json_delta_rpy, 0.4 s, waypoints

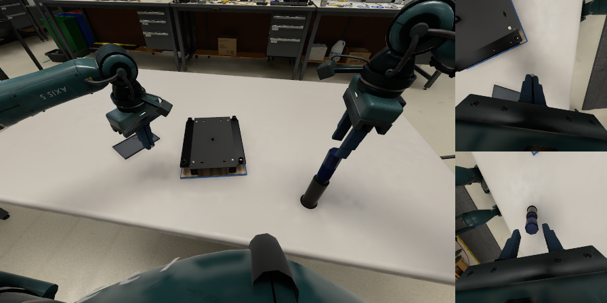R 433 -168 993, 0 5 -100, 100 -9 -1, 46. L 440 290 913, 3 3 -100, -93 37 -1, 2. Base. Head 10 45. Camera 109 14 1257, 70 12 -71, 17 -98 0

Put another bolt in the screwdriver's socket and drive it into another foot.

{"right": {"position": {"x": -0.1, "y": -4.8, "z": 0.2}, "rotation": {"roll": -3.2, "pitch": 0.2, "yaw": -0.1}}, "left": {"position": {"x": 0.1, "y": -0.3, "z": 0.4}, "grip": 0.00}, "head": {"pan": 0.0, "tilt": 0.1}}
